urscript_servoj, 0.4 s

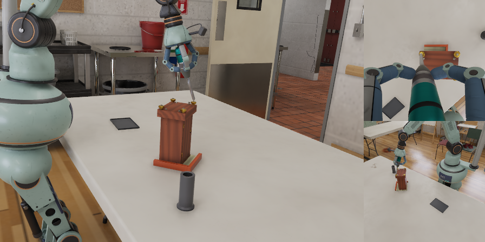R joints 38 18 109 5 33 128, 414 -322 309, 23 -17 -96, -96 -19 -19, 28, tips 0 -25 132, 19 9 131, -19 9 131. Torso joints 320. Base. Camera -193 -1315 494, 50 82 -29, 86 -51 6
servoj([0.6692, 0.3096, 1.9094, 0.0828, 0.5760, 2.2410])
rq_move(204)
set_thumb([0.000, -0.025, 0.132])
set_index([0.019, 0.009, 0.131])
set_middle([-0.019, 0.009, 0.131])
set_torso([0.320])
set_base([0.000, 0.000, 0.0000])

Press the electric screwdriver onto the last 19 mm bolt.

servoj([0.6767, 0.2371, 2.0254, 0.1250, 0.4350, 2.1965])
rq_move(231)
set_thumb([0.000, -0.016, 0.129])
set_index([0.002, 0.003, 0.120])
set_middle([-0.002, 0.003, 0.121])
